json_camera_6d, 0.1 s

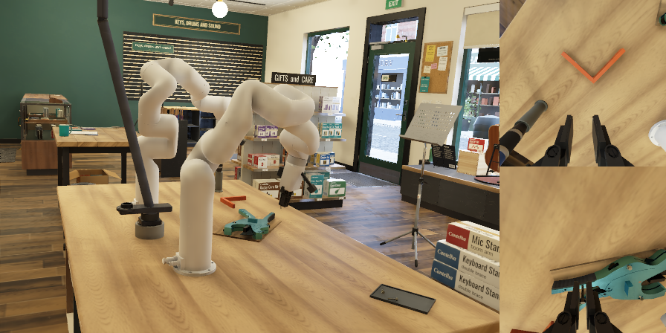R 136 128 1774, -26 94 22, -52 6 -85, 8. L -127 -42 2152, -5 98 17, -33 15 -93, 26. Camera 1293, 6 -98 -17
{"right": {"position": [0.136, 0.128, 1.774], "rotation": [0.817, 0.338, -0.468, -0.515, 0.061, -0.855], "gripper": 0.008}, "left": {"position": [-0.127, -0.042, 2.152], "rotation": [0.942, 0.105, -0.320, -0.332, 0.146, -0.932], "gripper": 0.026}}

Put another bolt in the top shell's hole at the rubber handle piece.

{"right": {"position": [0.114, 0.122, 1.817], "rotation": [0.806, 0.420, -0.418, -0.500, 0.102, -0.860], "gripper": 0.006}, "left": {"position": [-0.127, -0.042, 2.152], "rotation": [0.942, 0.104, -0.320, -0.333, 0.145, -0.932], "gripper": 0.026}}
